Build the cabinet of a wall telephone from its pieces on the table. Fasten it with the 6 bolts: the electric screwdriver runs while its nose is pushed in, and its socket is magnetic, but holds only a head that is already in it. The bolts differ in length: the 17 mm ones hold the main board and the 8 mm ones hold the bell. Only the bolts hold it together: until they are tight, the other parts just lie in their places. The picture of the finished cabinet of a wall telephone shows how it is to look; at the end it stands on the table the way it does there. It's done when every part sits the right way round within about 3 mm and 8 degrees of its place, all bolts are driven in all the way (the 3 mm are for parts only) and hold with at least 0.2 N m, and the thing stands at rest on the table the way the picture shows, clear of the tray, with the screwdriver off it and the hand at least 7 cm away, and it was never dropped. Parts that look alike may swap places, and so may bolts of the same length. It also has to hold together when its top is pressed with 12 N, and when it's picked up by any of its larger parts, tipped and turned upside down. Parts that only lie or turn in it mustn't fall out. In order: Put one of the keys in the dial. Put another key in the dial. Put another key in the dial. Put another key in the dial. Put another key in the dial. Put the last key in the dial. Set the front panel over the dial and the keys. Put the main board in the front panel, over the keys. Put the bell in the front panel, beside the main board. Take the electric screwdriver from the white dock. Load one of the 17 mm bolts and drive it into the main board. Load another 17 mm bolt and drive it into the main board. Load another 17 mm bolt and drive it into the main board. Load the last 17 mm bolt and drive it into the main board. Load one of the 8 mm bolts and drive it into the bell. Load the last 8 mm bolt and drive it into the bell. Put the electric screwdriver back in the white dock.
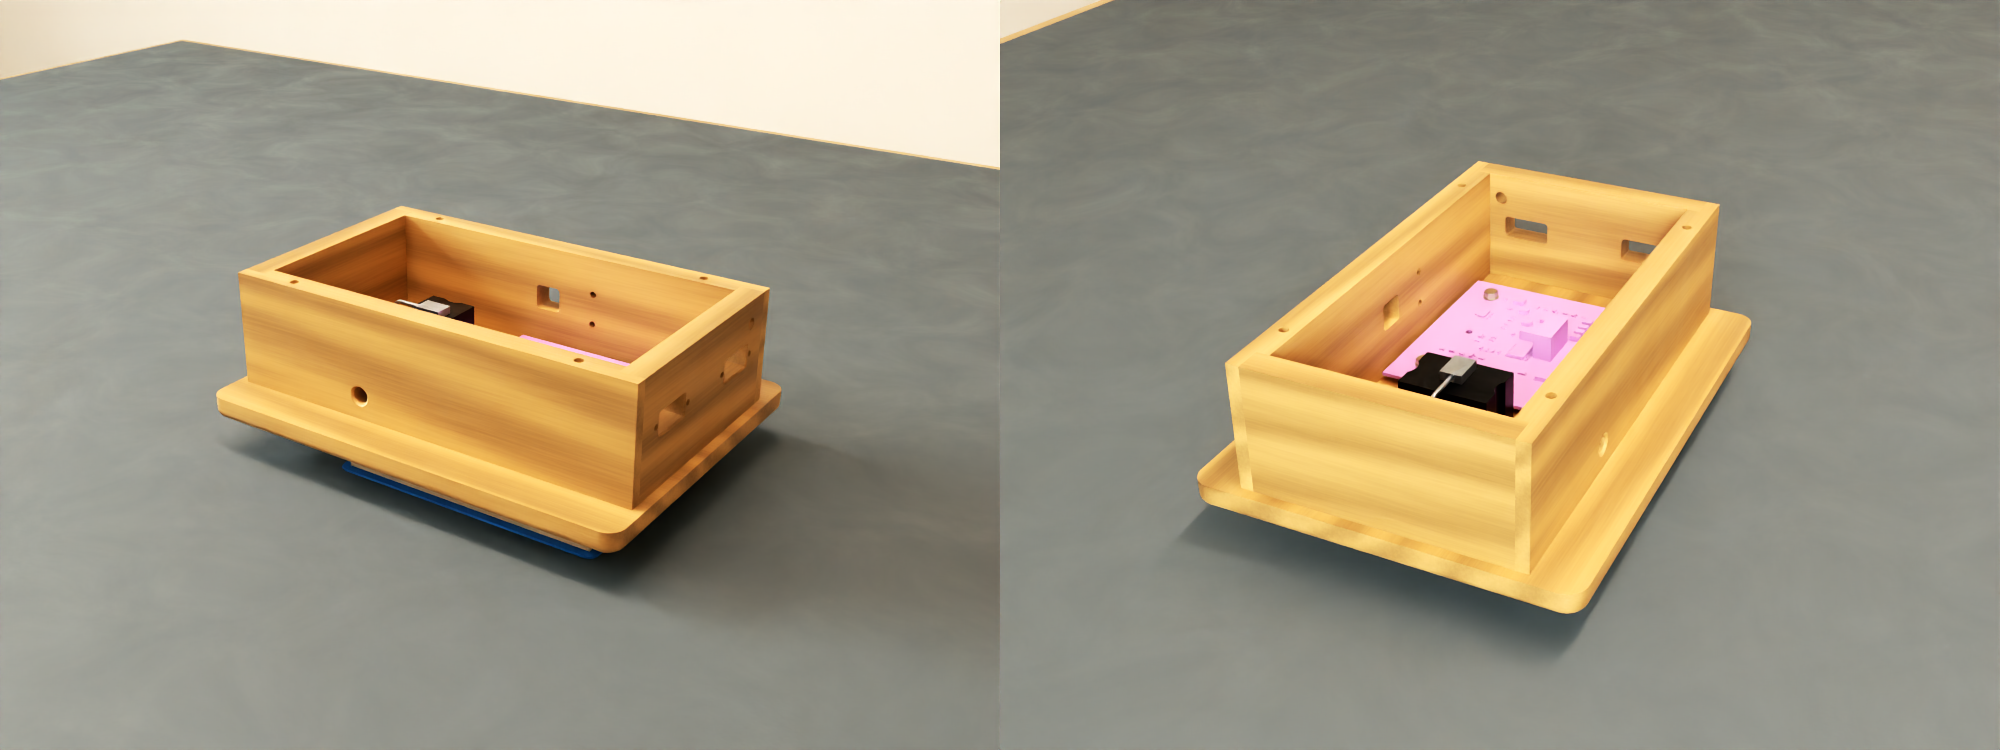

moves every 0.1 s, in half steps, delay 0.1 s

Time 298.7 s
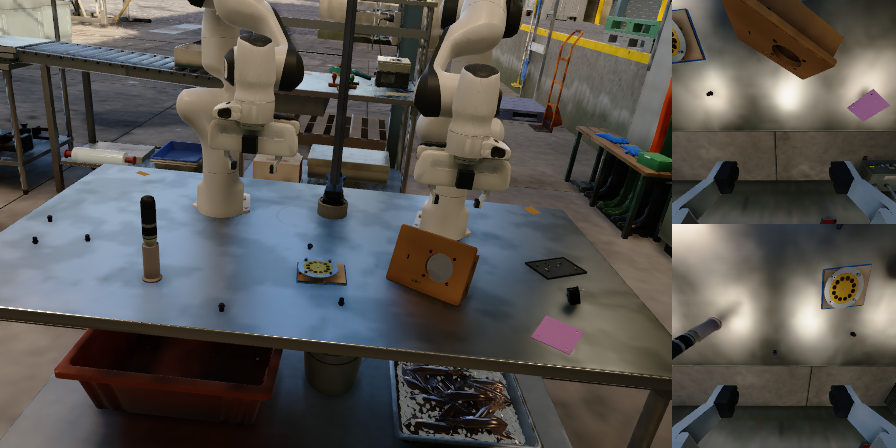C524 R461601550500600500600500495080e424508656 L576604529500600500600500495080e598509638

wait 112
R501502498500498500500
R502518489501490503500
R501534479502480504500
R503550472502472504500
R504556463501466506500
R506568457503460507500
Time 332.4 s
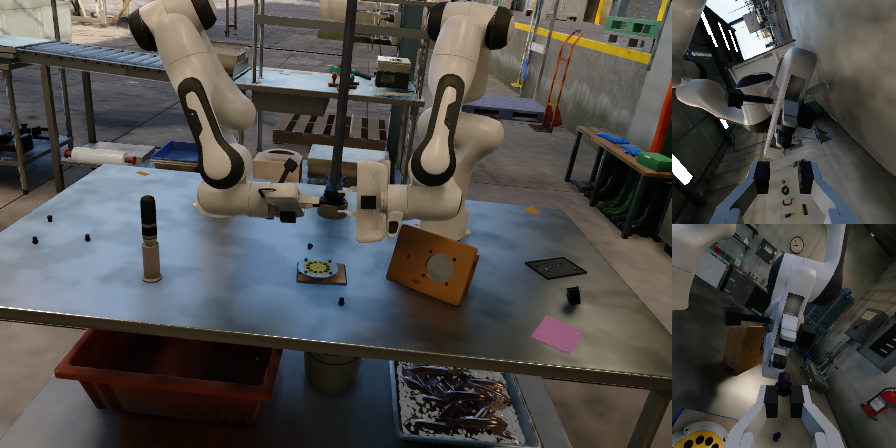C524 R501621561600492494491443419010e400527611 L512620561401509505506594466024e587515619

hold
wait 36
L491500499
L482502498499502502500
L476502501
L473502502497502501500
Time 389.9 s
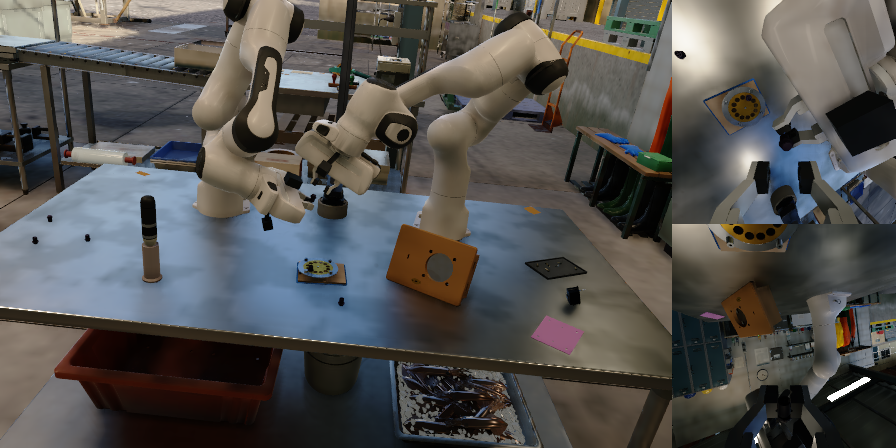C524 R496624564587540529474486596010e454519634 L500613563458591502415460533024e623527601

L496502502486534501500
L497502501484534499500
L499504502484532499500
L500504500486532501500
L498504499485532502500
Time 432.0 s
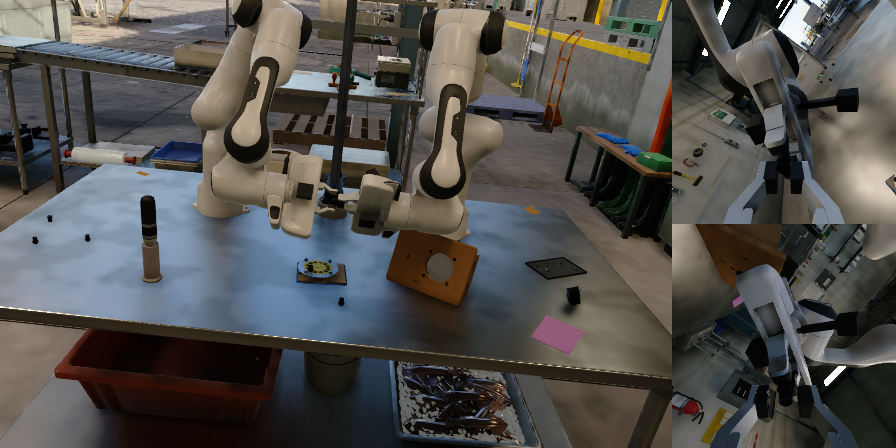C524 R511616551600507496508421560024e460523633 L511615551400493502495584554010e582519613

hold
hold
R498500499
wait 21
L500498500500500500515
L500498500500500500514
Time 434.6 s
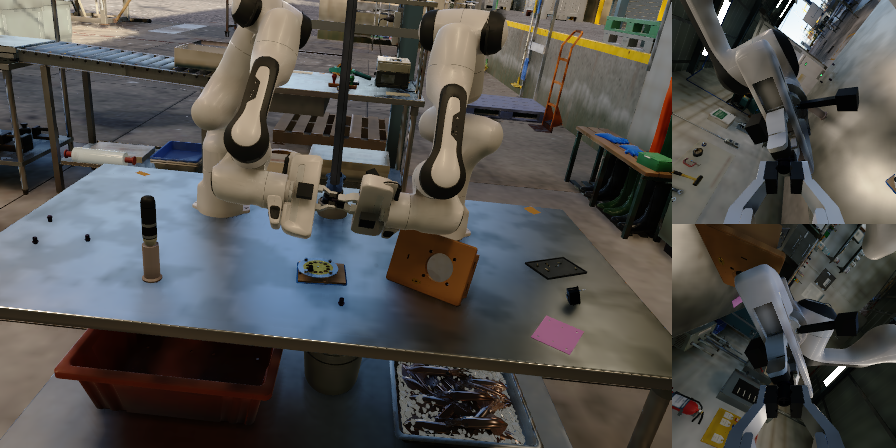C524 R511615551600507497507421560010e460523633 L511616551400493502495584555010e582519613

hold
hold
hold
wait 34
R493500500e490496496 L509500501
R484498499 L522502502
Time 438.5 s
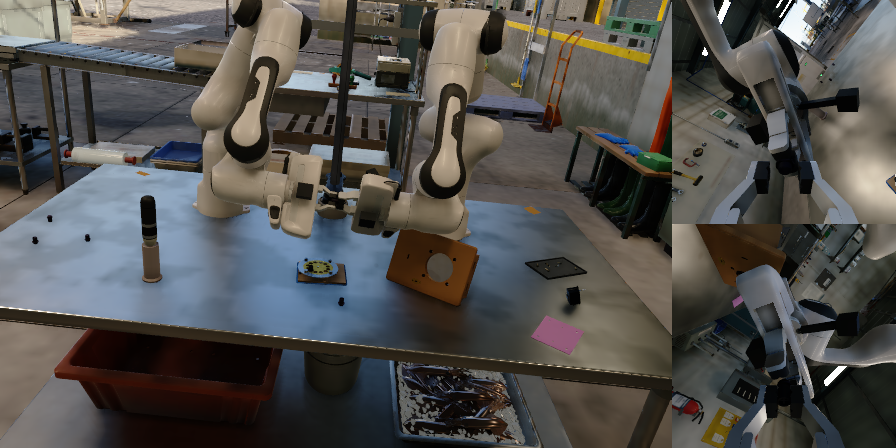C524 R510615551600507496508421560010e460523633 L511615551400493502495584555024e582519613

R478492501501500503500 L535502500499500497500
R477484502500500507500 L544502497497500493500
R479476504501500514500 L551504489493500484500
R484472507501498522500 L558512486491500473500
R493468507501498529500 L561514481485504463500
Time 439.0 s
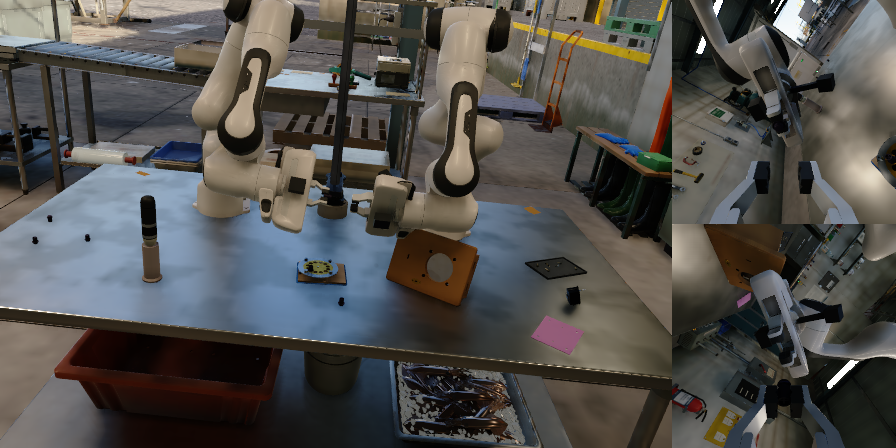C524 R505612551599512496512421560010e453518635 L521616550400500501500585552024e586517615

R500468507501500536500 L563516473483504452500
R505480508502500543500 L564514469479506442500
R506494509502498550500e387490493 L564514469478510437500
R510510511500498557500 L565516467477512434500
R513526510500500561500 L564520464477514434500
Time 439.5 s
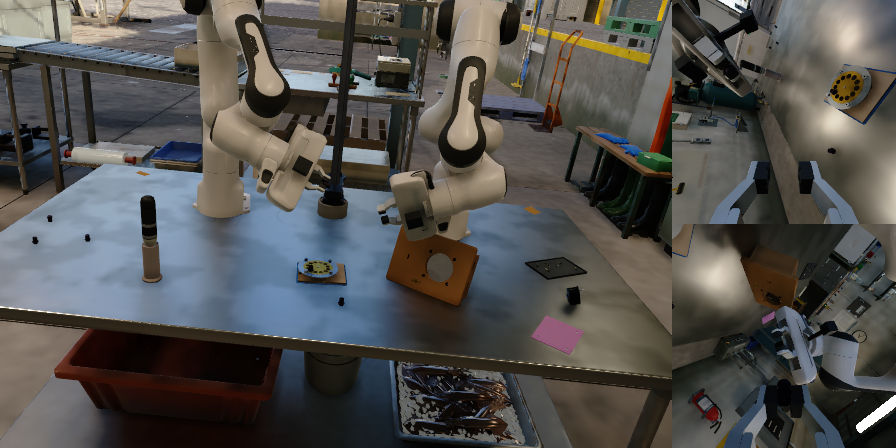C524 R505607553589545498538428559010e423511639 L539621543410544503542583537024e594512624

R512548512501500564500 L564522464480516434500
R512568512500500566500 L563518463482518435500
R510584511499498563500 L561514462483520436500
R509594512499498558500e637532526 L561516465486520435500
R506600513501500552500 L559516468488520439500
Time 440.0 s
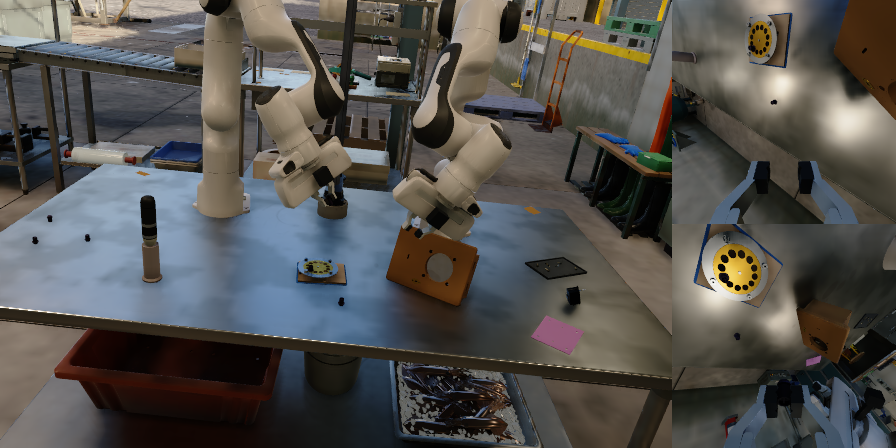C524 R507621556549587499571460558010e440512643 L557625534451587503587548514024e594511627

R506604513500500545500 L553512471491518445500
R506604509500498538500 L544510475495516455500
R505600503502500532500 L533508481496514465500
R502588504501500524500e573564496 L522506488498508477500
R500574507500500519500
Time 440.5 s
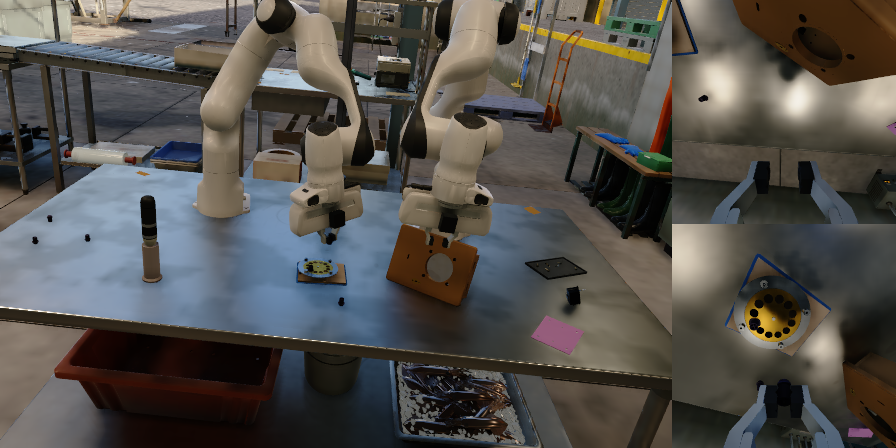C524 R509649559511599501581491558010e474529648 L570628527496600500600504496024e592513623

R500556504500500512500
R501540503500500507500
R498522499
L500500500
hold
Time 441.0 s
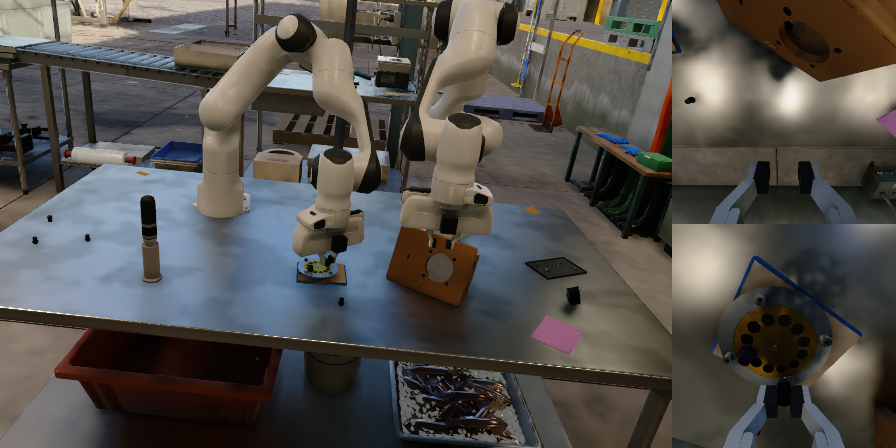C524 R509663560499600501581500558010e484539647 L571629526500600500600500495024e592513623

hold
hold
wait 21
R498502499500498500500
R496506500
R496508500
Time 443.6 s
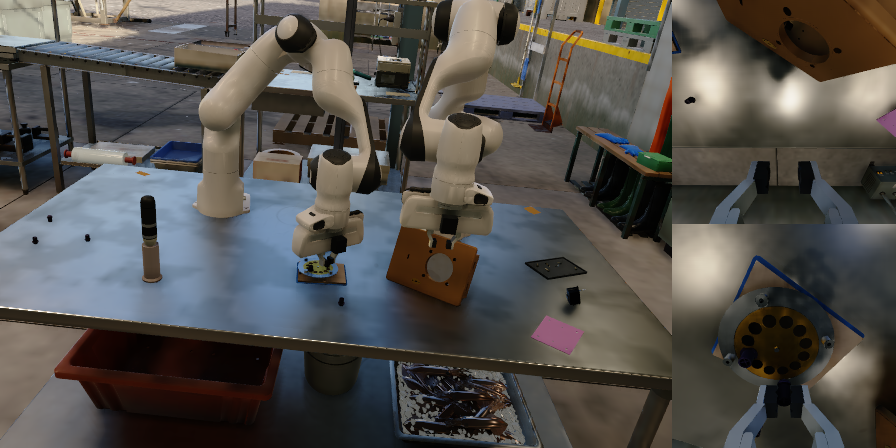C524 R509663560500600501581500559010e484539647 L571629526500600500600500495024e592513623

R497510501
R500512500
R500510500
R500508500
R500506500
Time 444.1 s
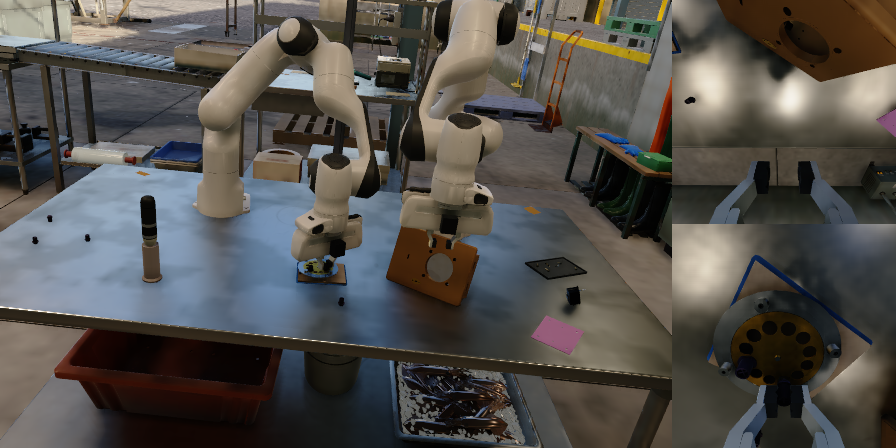C524 R508666560500600501581500559010e485540646 L571629526500600500600500495024e592513623

R500506500499496502500
R500504500500490500500
R500504500500486500500
R498502499500486500500
R498502499500488500500
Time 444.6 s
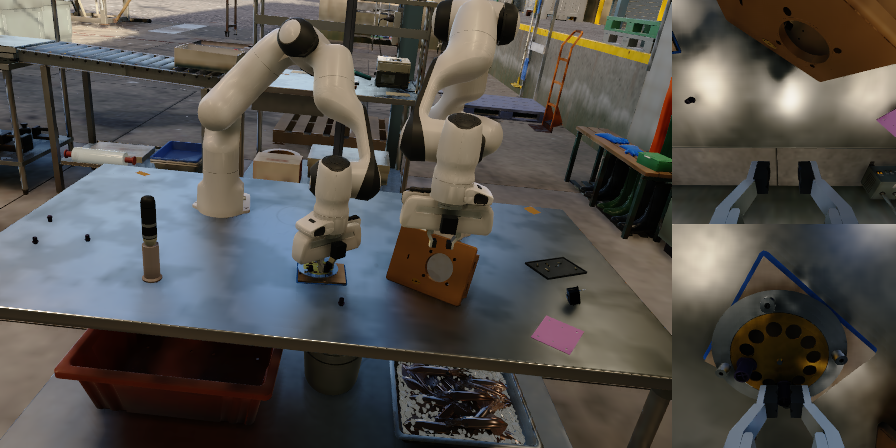C524 R508667560499600501576500565010e485541645 L571629526500600500600500495024e592513623

R498500499500488500500
R500500500500486500500
R500502500500486500500
R500502500500490500500
R500504500
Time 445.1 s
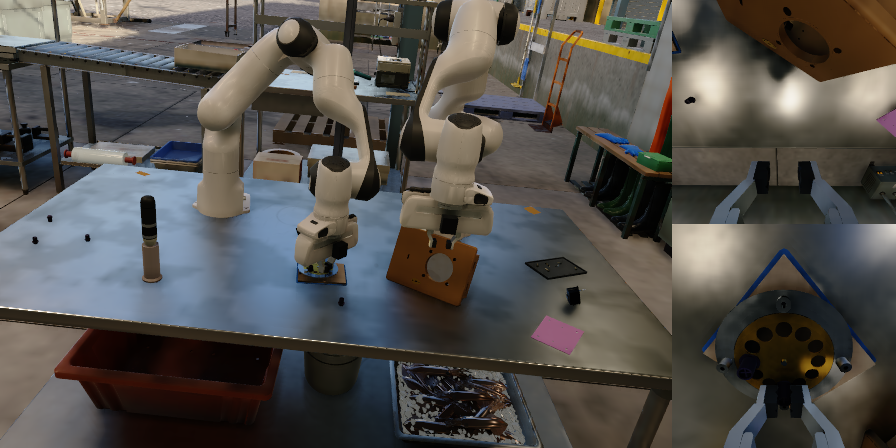C524 R508668560499600501567500574010e485541644 L571629526500600500600500495024e592513623

hold
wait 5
R500502500500500500514
R500502500500500500506
hold
R500500500
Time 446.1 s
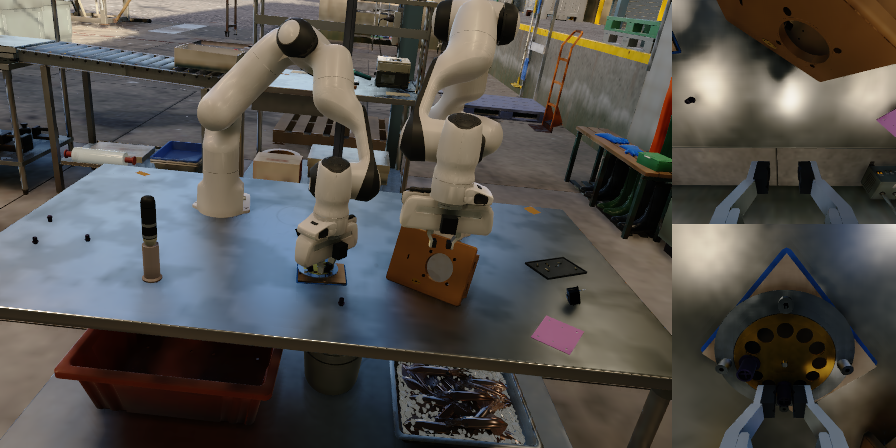C524 R508668560499600501567500575022e485541644 L571629526500600500600500495024e592513623

hold
hold
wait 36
R498490499 L488510497503500499500
R497478501 L472522492
R493466500 L457532490506500499500e458518469
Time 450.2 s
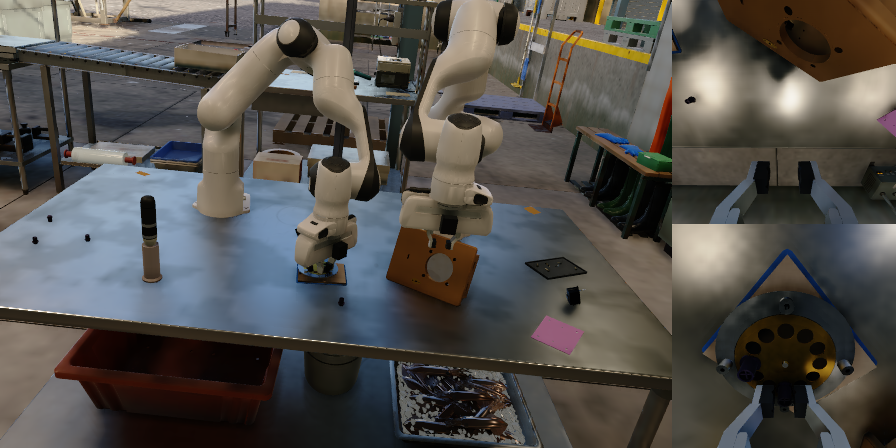C524 R508667560499600501567500575016e484541644 L570629525500600501600500495024e591513622

R486454501500502500500 L448536485507500500500
R477440500500504500500e462456512 L435542483510502499500
R466432502502506501500 L429548478510500499506
R453422499502508501500 L422552478510500499500
R444416499504508500500 L422552478507500500500
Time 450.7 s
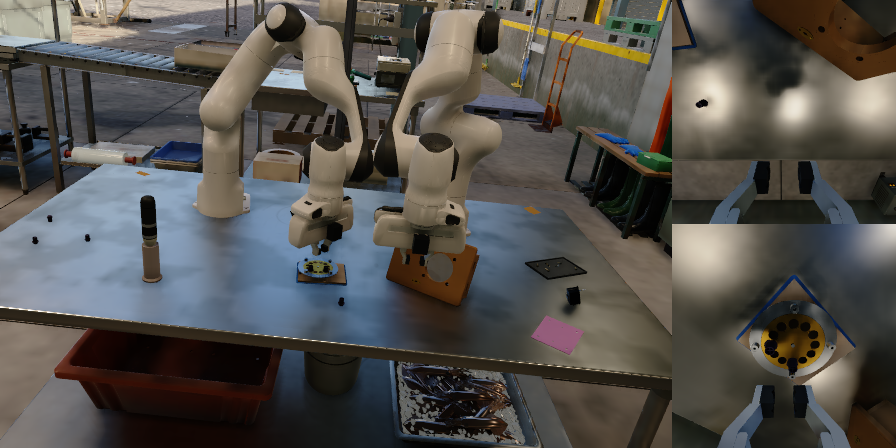C524 R503654560500600501569500573016e476530648 L555640521501600508600500495024e578521611

R437416496504510500500 L422554478507500500500
R435418495503512502500 L422556478509500501500
R434424490503512502500 L424556479509500501500
R432428481505512503500 L427554478509500501500
R430432473506514501500 L433548480509500501500
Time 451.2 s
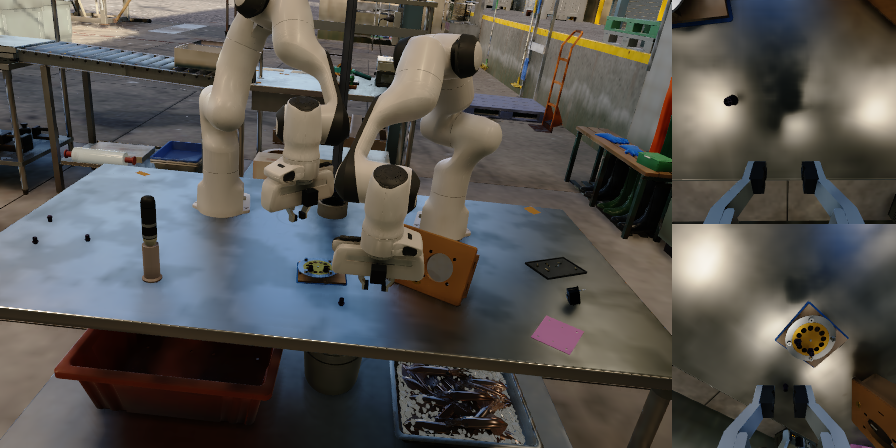C524 R486631559501600503575498566016e456516652 L534655515502598517600499495030e565536599

R428432468506514501500 L442542480508500502500
R422440463505514503500e498498508 L452534482506500501500
R414450464505514503514 L462528489504500500500
R409458465505514503500 L475516494
R404462469505516503500e491498485 L490506496
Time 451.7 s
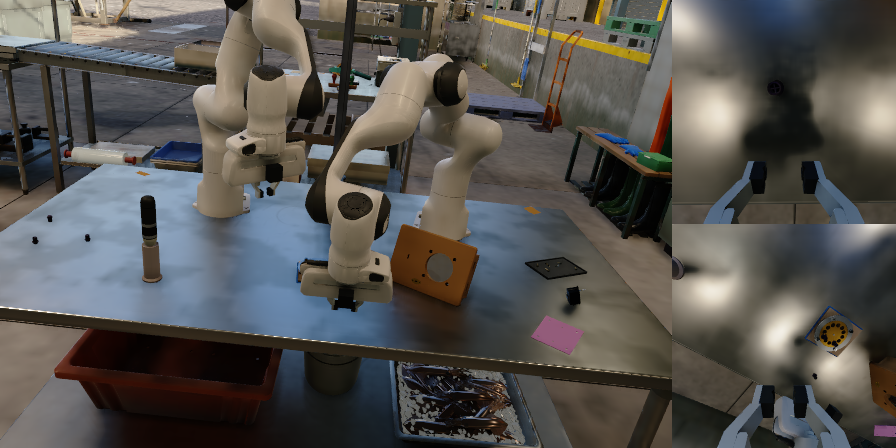C524 R466615550500600507583496556016e450514654 L519666511502597525600499495030e558551591

R403470471503516502500
R400480471504514500500
R397490476504514500500e472494469 L503500499
R397496484503514502500
R398502491505514503500
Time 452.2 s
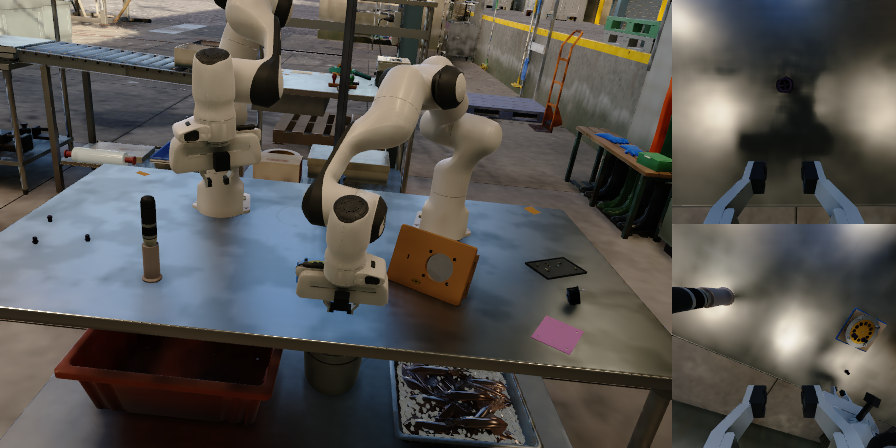C524 R439608543501599511590494544030e444512648 L518666511502597524600500495030e558552591

R395504494505514503500e464496475
R398506498503512502500
R401508505503512502500
R399516511503514502500
R399522515502514504500
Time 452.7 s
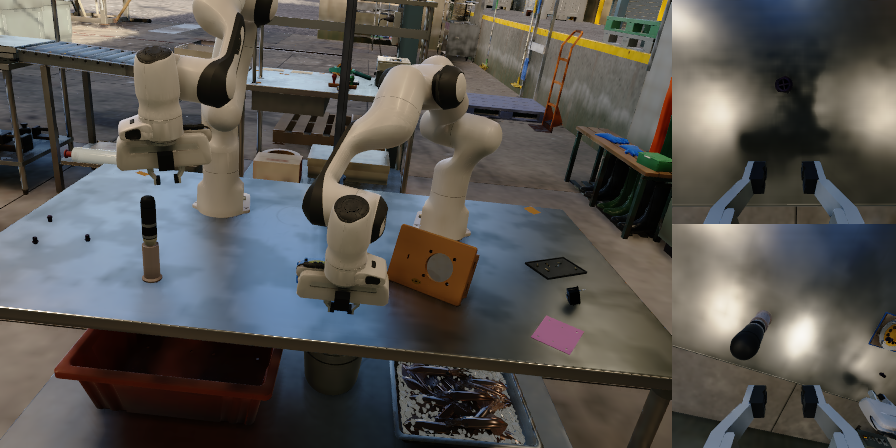C524 R411610542501599515595494532030e434511642 L518666511502597524600500495030e558552591

R399528522502512504500
R403530525503512502500
R403536527503514502500
R407544529503512502500
R415552532503512502500
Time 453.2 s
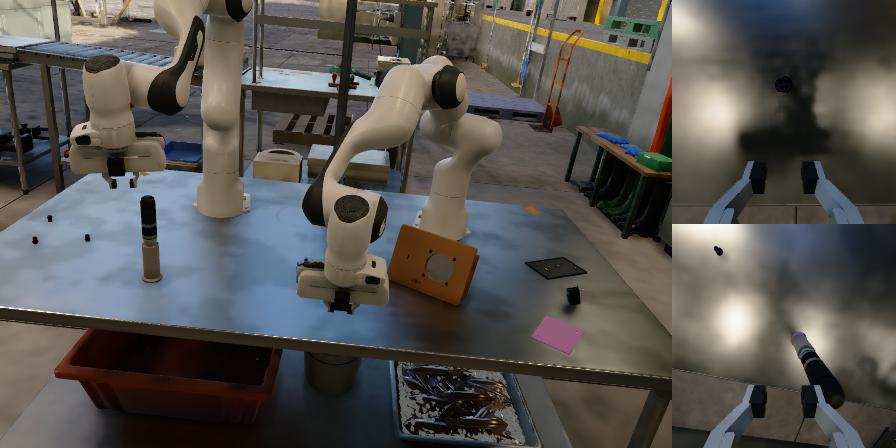C524 R384617547501598518598495519030e417510639 L518666511502597524600500495030e558552591

R421558536504512505500e415514501
R430564537504512505500
R433568536503512502500
R440574536503510502500
R444576534502510504500
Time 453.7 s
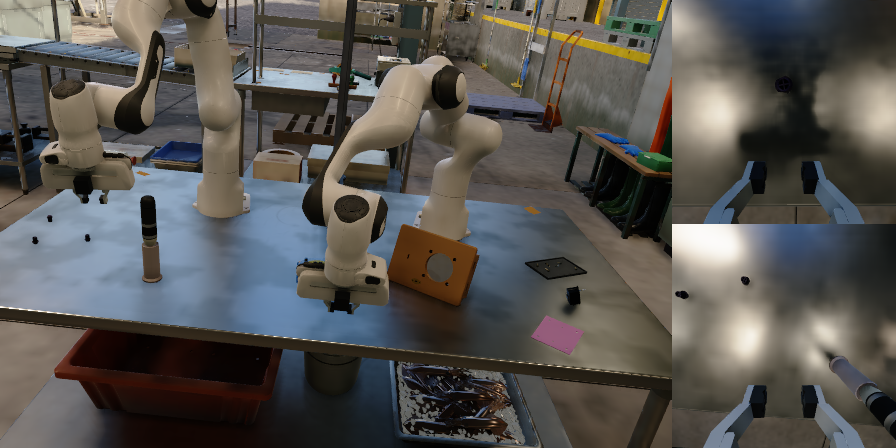C524 R363633557501598521600497508030e394515639 L518666511502597524600500495030e558552591

R449580530502510504500
R450584528501510503500
R458582523501508503500e434546490
R463574517501506503500
R471562513502506501500
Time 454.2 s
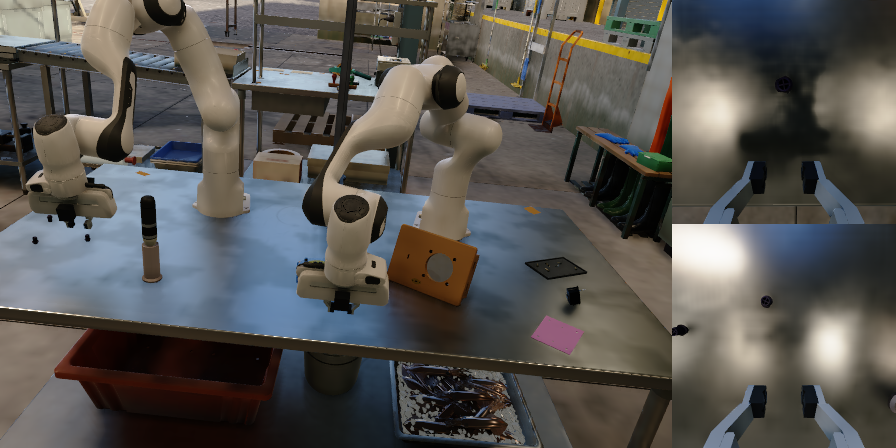C524 R348655565502597524600499498030e375526637 L518666511502597524600500495030e558552591

R476550509502504501500
R483528504501502503500
R494510501
hold
hold
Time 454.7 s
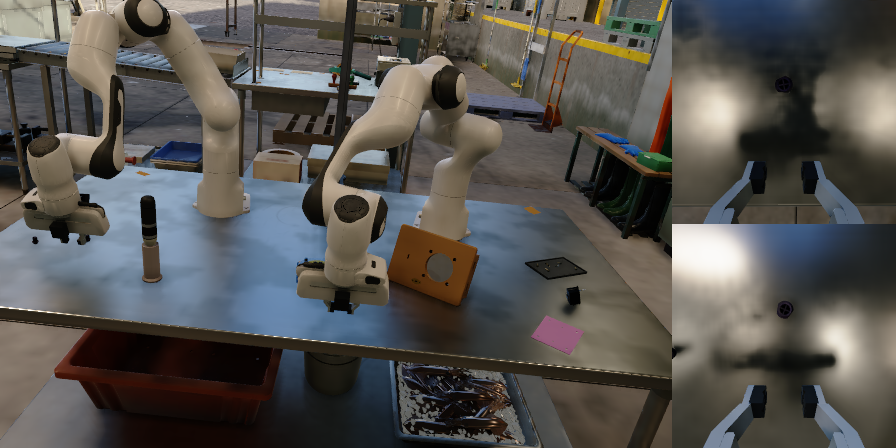C524 R343666568501597525600500495030e368533634 L518666511502597524600500495030e558552591

hold
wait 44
L499500502500504500500
L500500507498516503500
L502500513496528507500
L502498515495536509500
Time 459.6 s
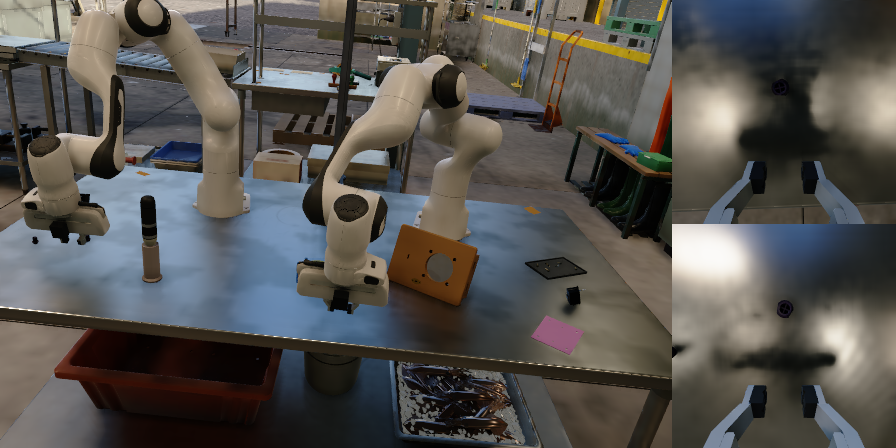C524 R343666567501597525600500495030e368532634 L518666512502597523599501486030e558551591

L500496519492544509500
L500498523491554511500
L499498528491560511494
L502498527489562510500e508474517
L501496524489562510500
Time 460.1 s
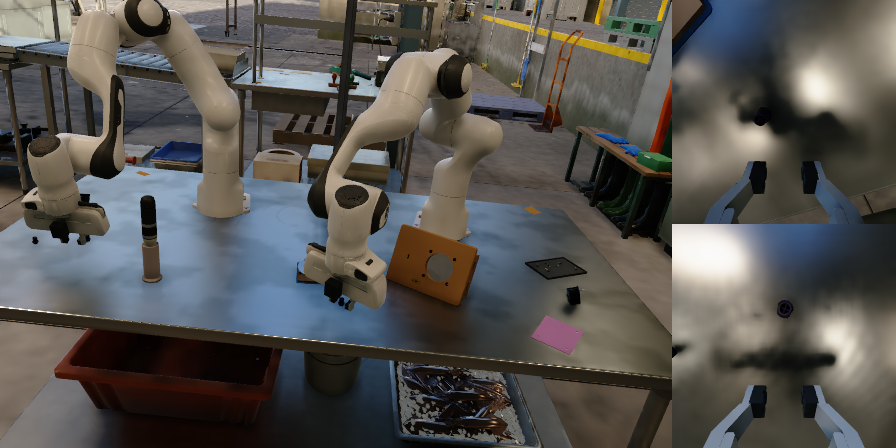C524 R343666567501597525600500495030e368532634 L518666518502599515580508441026e561544594

L503496525490562508500
L502496527490562505500
L502498527491560504500
L501500524492554505500
L501504517493544503500
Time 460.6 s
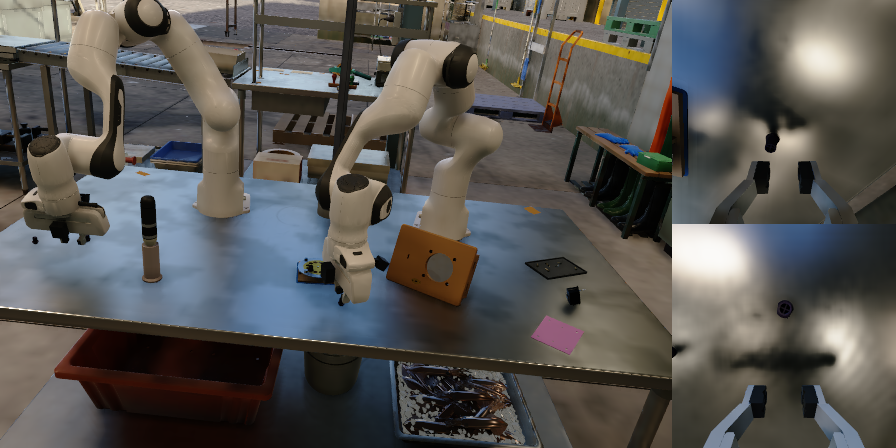C524 R343666567501597525600500495030e368532634 L519665525501600505533504406024e564538597

L499510513494534501500
L499516509497522501500
L500518507497512501500
L500518504
L501518503500502500500
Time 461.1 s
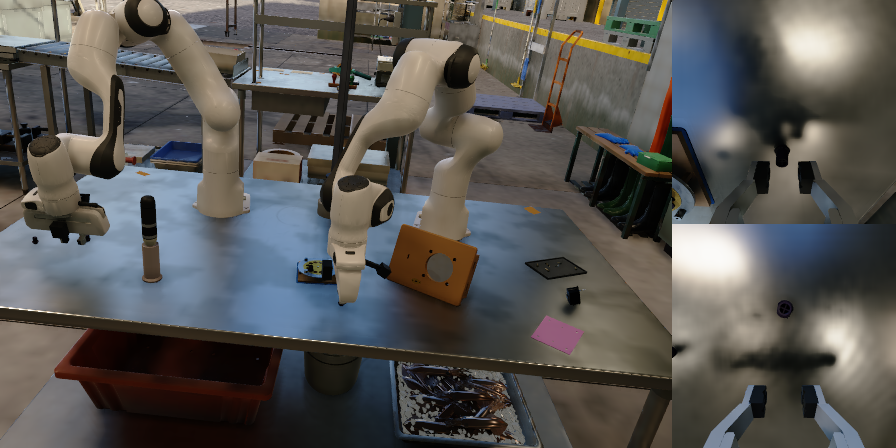C524 R343666567501597525600500495030e368532634 L519668528500600500509500400024e565537597

L502514501
L500510500
hold
hold
hold
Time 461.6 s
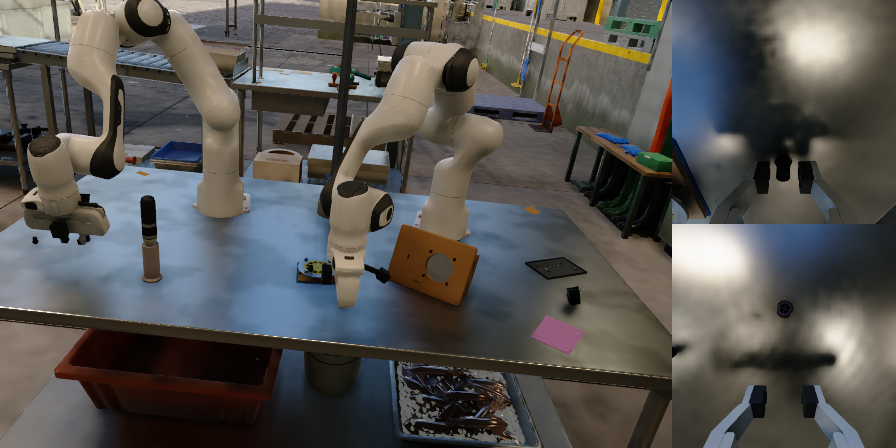C524 R343666567501597525600500495030e368532634 L519671528500600500508500400024e564539596

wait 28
L500500500500500500476
hold
hold
hold
hold
hold
hold
hold
hold
hold
hold
hold
hold
hold
hold
hold
hold
hold
hold
L500492500
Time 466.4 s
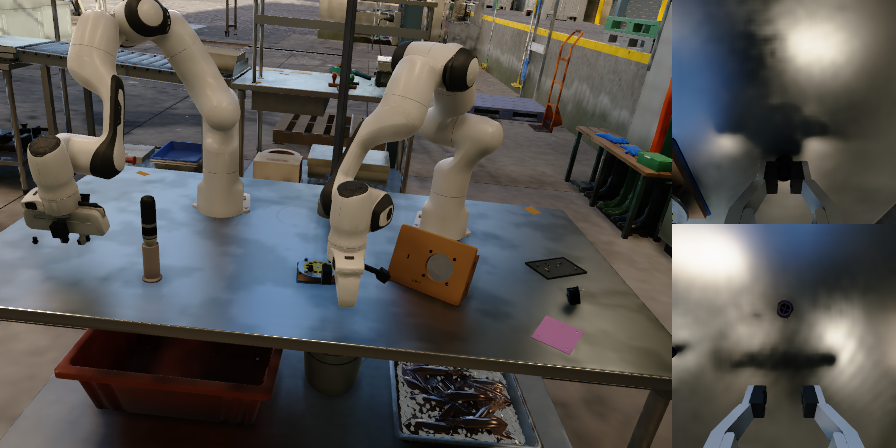C524 R343666567501597525600500495030e368532634 L519671528500600500508500400010e564539596

L500480500
L499466502500498500500
L499458506500496500500
L497448517500490500500
L495438527500484500500
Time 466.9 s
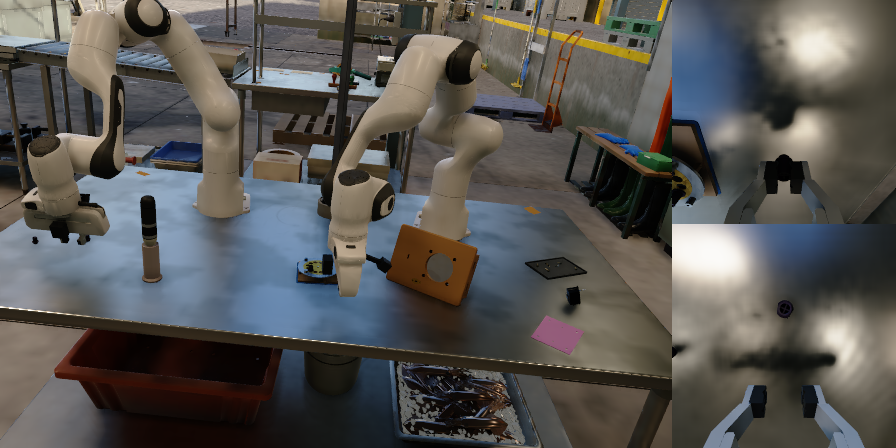C524 R343666567501597525600500495030e368532634 L518663529500600500511500401010e566535599

L487440544500472500500
L482452559501462498500
L477468575503454499500
L478480585503446499500
L478500592501442498500
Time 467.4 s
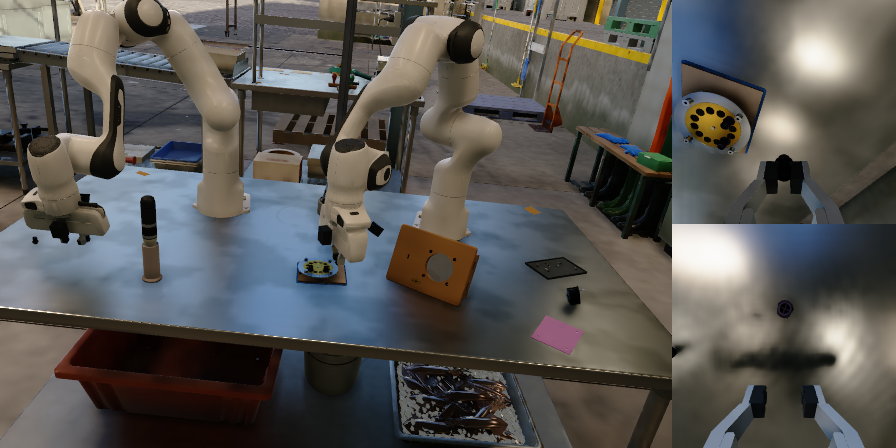C524 R343666567501597525600500495030e368532634 L514651544500600500544500410010e569524612

L477516591500444500500
L478534581500450500500e474500526
L480544567502458501500
L486548550503468499500
L492544535500478500500
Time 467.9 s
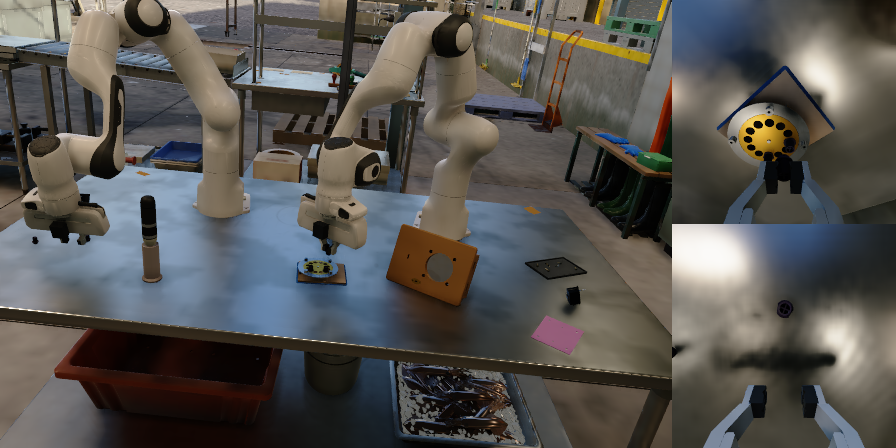C524 R343666567501597525600500495030e368532634 L509658565500600501581500441010e565522621

L496536521500488500500
L498528511
L499516502500498500500
hold
hold
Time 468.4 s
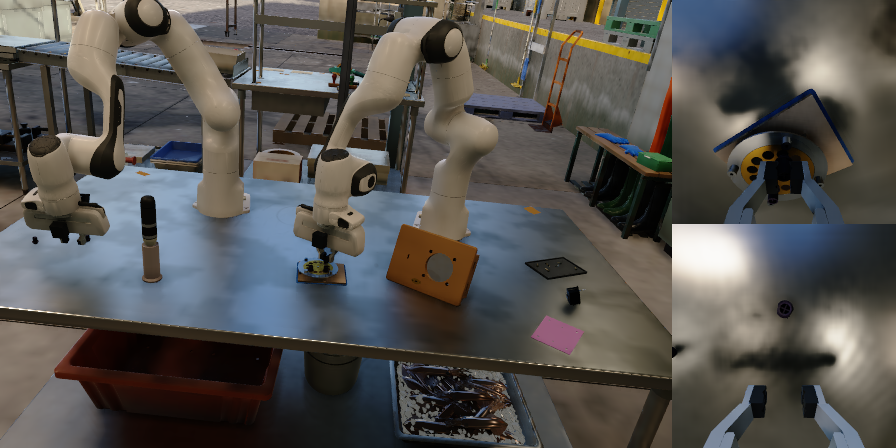C524 R343666567501597525600500495030e368532634 L508665569500600501586500448010e559526619

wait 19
L499502502
L497504501499502502500
L497506501
L498506499
L498506499500504500500
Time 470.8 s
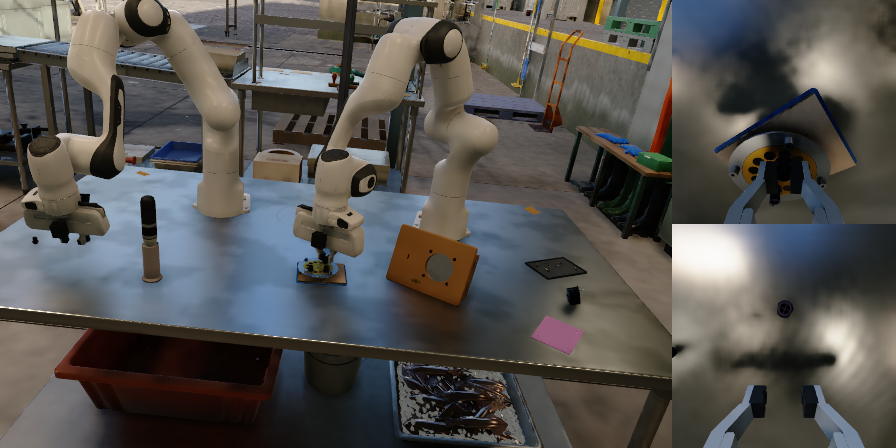C524 R343666567501597525600500495030e368532634 L508666569500600500585500448010e559526619

L500504500500510500500
L500504500500514500500
L502504501500514500500
L502506501500514500500
L502506501500514500500
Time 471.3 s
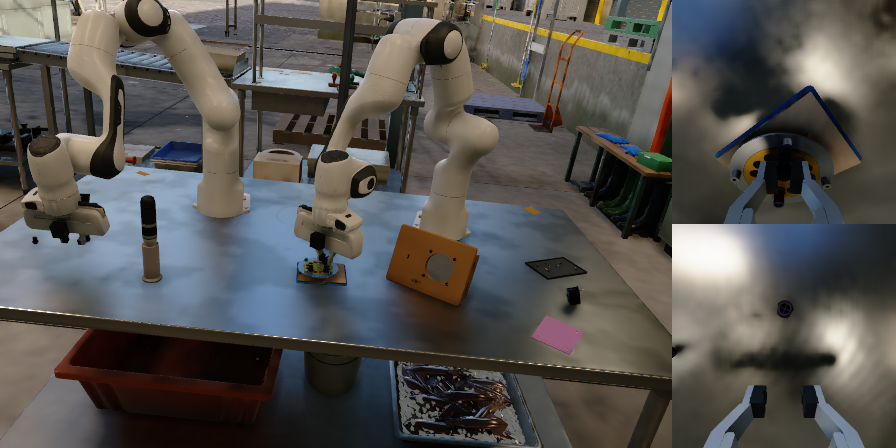C524 R343666567501597525600500495030e368532634 L507667569499600500580500440010e559527618

L500508500501514498500
L500508500501514498500
L500510500500510500500
L500512500
hold
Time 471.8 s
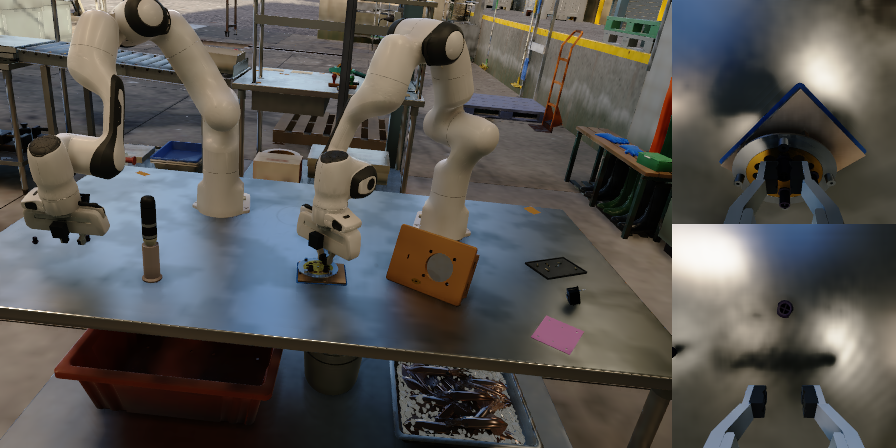C524 R343666567501597525600500495030e368532634 L507667569500600500573500431010e560527617

L500500500
hold
hold
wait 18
L501500503500490500500
L501500503500478500500
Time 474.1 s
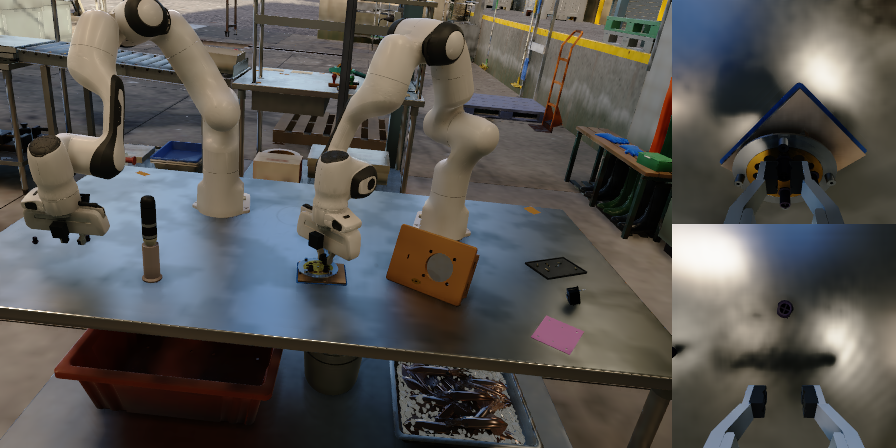C524 R343666567501597525600500495030e368532634 L507667569500600500573500432010e560527617

L501498503500474500500
L500498500500474500500
L497500501500484500500
L500504500
L500504500501504498500
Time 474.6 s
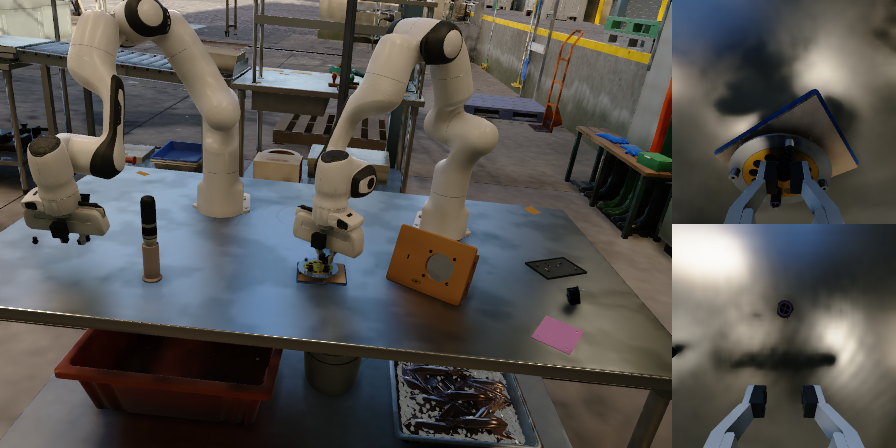C524 R343666567501597525600500495030e368532634 L507666570500600500585501447010e559526619

L500506500500510500500
L500506500500514500500
L502508501500514500500
L502508501500514500500
L502506501500514500500
